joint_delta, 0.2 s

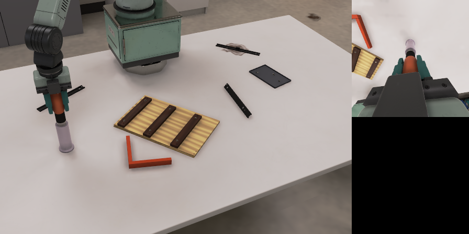R joints 46 49 3 85 -3 46 -36, 399 -421 168, 0 0 -100, -11 -99 0, 35. Camera 1382 -508 884, -70 34 -63, 42 91 2

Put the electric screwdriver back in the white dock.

R500501500500500499500465
